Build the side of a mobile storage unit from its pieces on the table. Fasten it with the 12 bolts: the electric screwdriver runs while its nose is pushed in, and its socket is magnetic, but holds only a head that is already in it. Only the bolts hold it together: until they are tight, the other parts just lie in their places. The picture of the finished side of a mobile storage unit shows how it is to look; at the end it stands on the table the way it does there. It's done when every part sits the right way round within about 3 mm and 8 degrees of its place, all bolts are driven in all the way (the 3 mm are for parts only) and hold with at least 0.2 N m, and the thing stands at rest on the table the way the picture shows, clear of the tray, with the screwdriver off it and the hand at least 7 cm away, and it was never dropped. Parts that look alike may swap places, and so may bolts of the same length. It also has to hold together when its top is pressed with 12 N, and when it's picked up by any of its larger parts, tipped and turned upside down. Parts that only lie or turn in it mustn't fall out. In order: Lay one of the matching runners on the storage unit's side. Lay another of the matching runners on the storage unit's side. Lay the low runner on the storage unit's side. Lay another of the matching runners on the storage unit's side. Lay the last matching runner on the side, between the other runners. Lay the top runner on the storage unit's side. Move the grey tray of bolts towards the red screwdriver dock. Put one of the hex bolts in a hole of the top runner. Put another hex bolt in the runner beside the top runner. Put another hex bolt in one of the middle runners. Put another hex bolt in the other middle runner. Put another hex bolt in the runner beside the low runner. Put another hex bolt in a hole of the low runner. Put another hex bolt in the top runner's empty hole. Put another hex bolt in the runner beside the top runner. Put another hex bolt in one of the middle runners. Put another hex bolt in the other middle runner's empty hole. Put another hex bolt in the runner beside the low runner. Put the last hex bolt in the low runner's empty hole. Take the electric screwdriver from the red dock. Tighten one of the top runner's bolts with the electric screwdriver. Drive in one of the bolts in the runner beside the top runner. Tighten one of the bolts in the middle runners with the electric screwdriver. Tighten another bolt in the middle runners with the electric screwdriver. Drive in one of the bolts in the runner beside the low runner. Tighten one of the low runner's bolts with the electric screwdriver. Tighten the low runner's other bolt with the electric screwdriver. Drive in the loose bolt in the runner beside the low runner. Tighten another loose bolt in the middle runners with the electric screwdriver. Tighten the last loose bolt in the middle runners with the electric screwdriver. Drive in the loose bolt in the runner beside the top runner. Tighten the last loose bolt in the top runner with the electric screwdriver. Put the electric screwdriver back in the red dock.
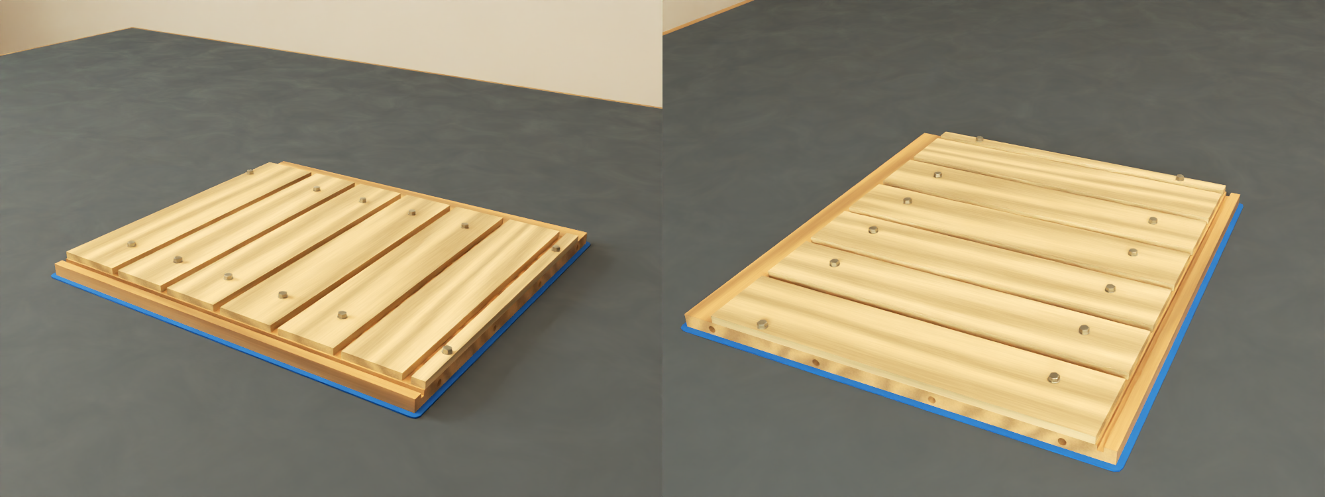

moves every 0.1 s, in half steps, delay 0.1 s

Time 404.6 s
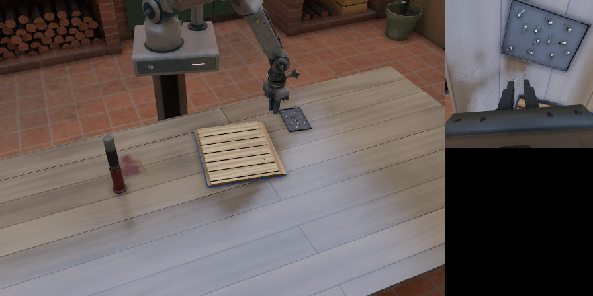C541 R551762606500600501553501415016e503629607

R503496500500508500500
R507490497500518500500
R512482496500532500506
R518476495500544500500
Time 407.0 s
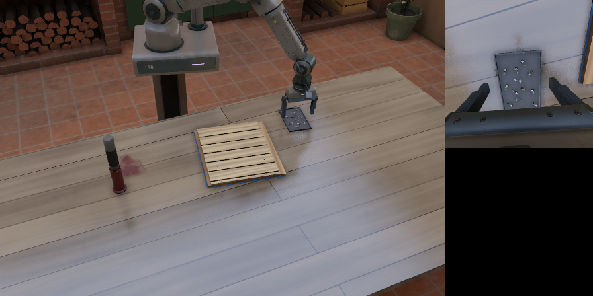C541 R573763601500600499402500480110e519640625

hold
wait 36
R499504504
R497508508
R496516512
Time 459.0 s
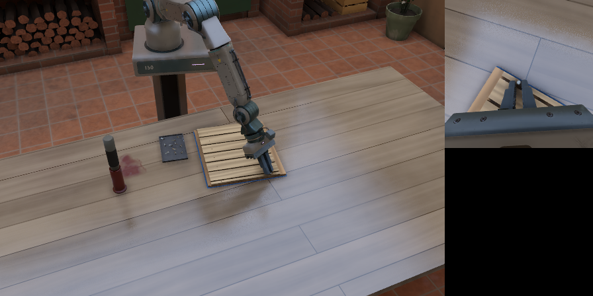C541 R539766523537586465431500428010e481645582

R476480513507500507500
R454476521512498514500
R428478530520498521500
R417484539526498526500
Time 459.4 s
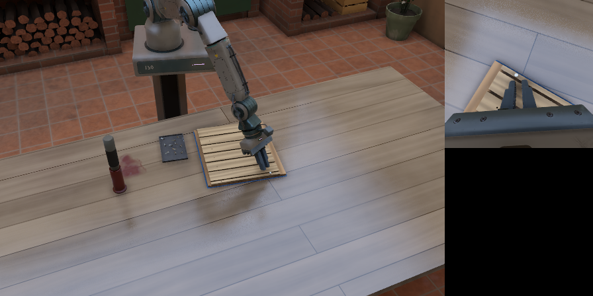C541 R532762526531591471431500427010e475638581

R410492545528498529500
R405498549528498529500
R404496547530498531500
R400496550529498532500
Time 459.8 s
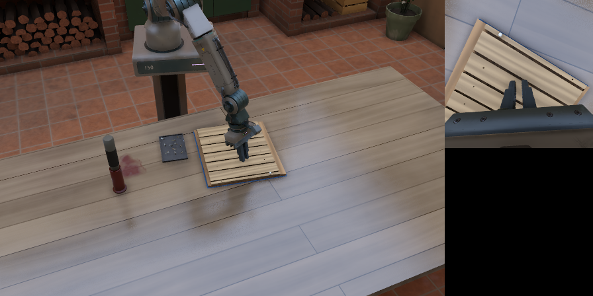C541 R512760536511599490432500426010e465633579

R400496550529498532500e473494493
R401496551529498532500
R401498548529498532500
R401500548529498532500
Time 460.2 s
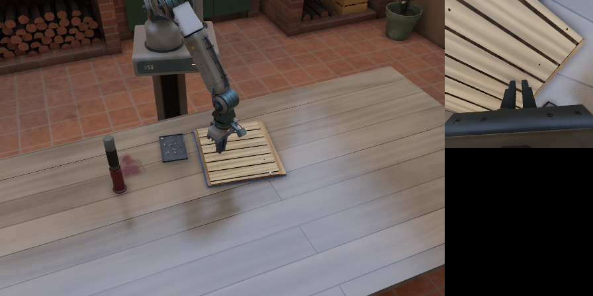C541 R490759546487599511434500425010e461632578

R402504546529498532500
R400506545528498534500
R402508546528498534500
R406512547528498534500
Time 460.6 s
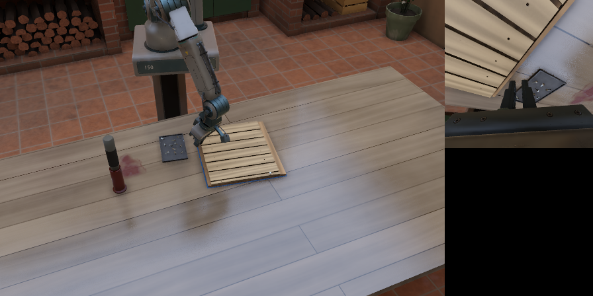C541 R469760556464589530435499424010e460636576

R409514546527498531500
R420518542524498529500
R430520534520498524500
R451516525513498516500
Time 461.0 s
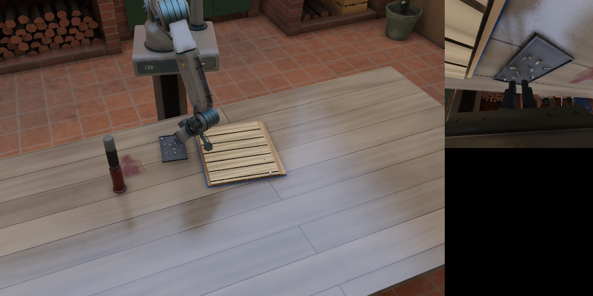C541 R451764566446572544436499423010e461645573

R470510515508498510500
R486504510504500505500
hold
hold
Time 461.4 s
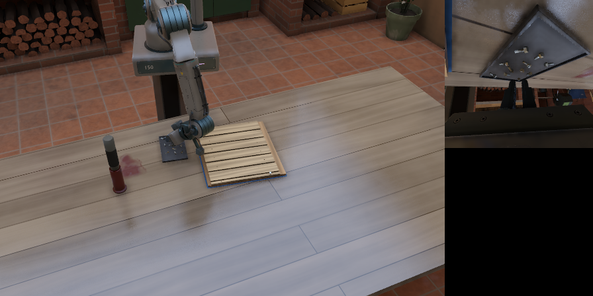C541 R445765569441565548436499423010e461648572

hold
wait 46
R499500502
R495502504
R493502507500502500500e490500498
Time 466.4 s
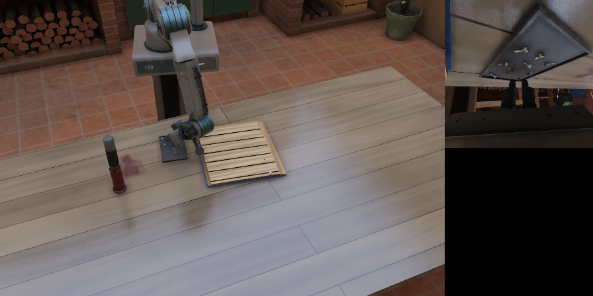C541 R444766569441566548436499423010e461648572

R488502511
R484504513500502500500
R485504511500504500500
R486504510
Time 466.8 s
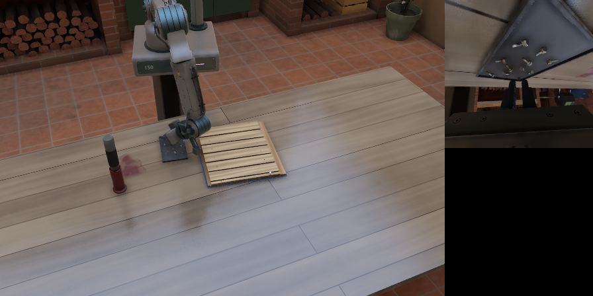C541 R442766572442565549435499424010e458647572

R489504509500502500500
R491504509
R495506507
R496506502
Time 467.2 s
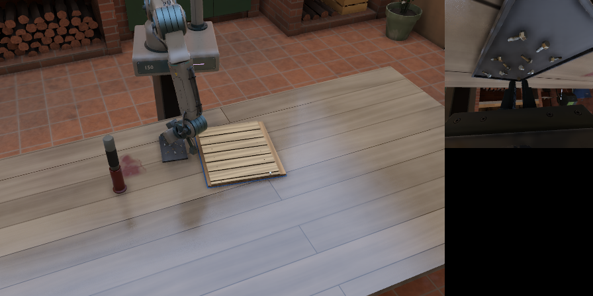C541 R440767573443565550434499425010e457648572

R497506500
R497506500
R498504503
R498504503
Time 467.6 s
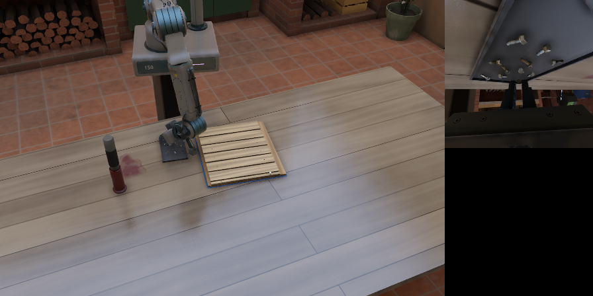C541 R439769574443565550434499425010e457649571

hold
R499502502
R499502502500500500496
hold
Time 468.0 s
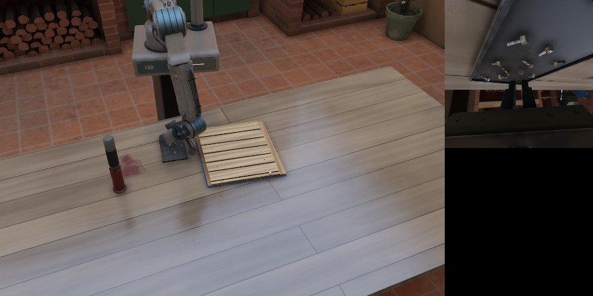C541 R439769574443565550434499425009e457649571

hold
R502502501500500500497
hold
hold
hold
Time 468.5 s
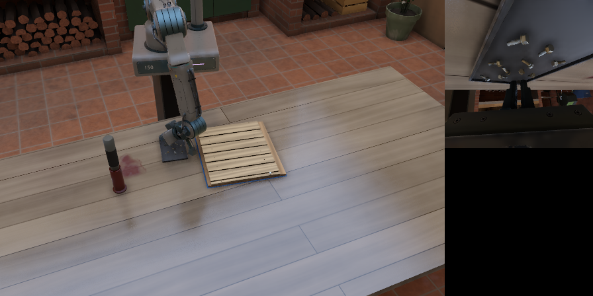C541 R439769574443565550434499425006e458649571

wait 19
R502500501
R502494501
R513484495496498495500
R528472488492494490500
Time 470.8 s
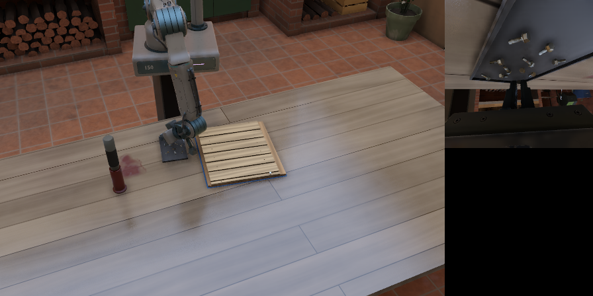C541 R440767574443567549434499425006e458647572

R552466478485488482500
R576466468479484473500
R592470462477480467500
R602478462476478464500
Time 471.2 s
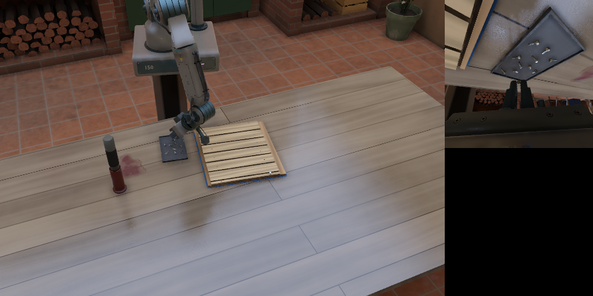C541 R455760567452582532444500417006e460633577

R609486459477478462500
R610492457479478461500
R610496457480476459500e491480509
R613498460481476457500
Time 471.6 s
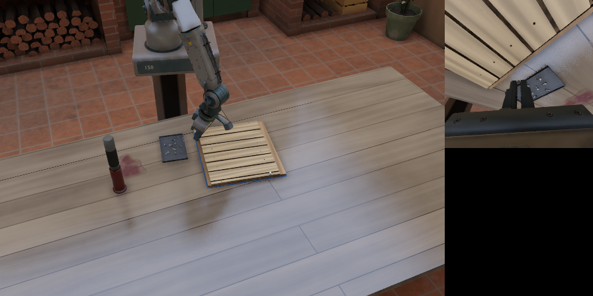C541 R480758558475596511459500409006e461627581

R615498458482478456500
R615500458485478455500
R612504461488476455500
R607510465489476453500
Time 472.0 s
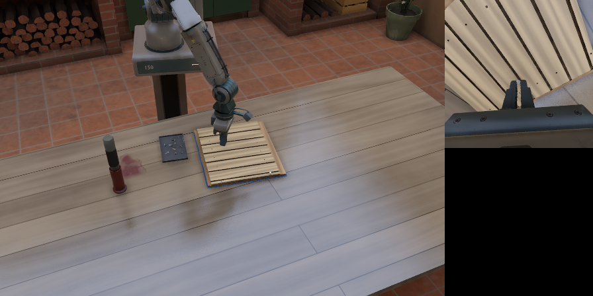C541 R505758550506600498476500403006e458629579

R606512467492476453500
R607510465493478454500
R598512468495480458500
R583516475496482463500
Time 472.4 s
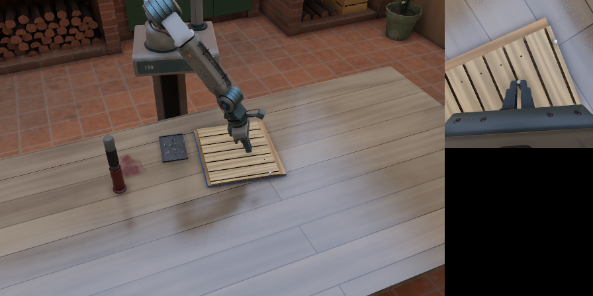C541 R528760543539592497492500400006e450643572

R555516484498488474500
R526516494500494486500
R510514500500498493500
hold
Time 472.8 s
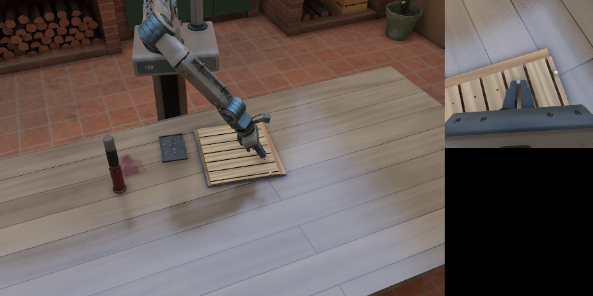C541 R536764541550586500499500400006e446655568

hold
R497502500
hold
hold
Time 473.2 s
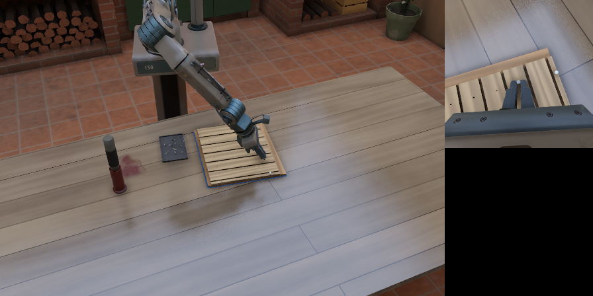C541 R536764541551586500498500400006e446655568

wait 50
R499502502
R499504502
R499506502
R498504499
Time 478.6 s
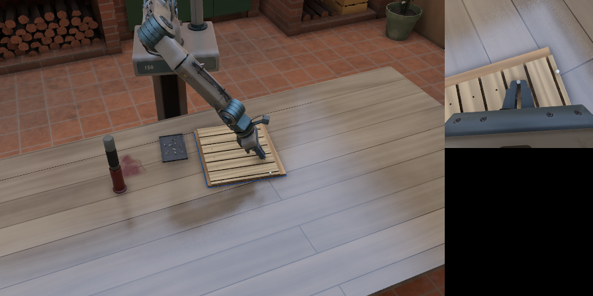C541 R536765541551586500498500400006e446655568

R498504499
hold
R500504500
hold
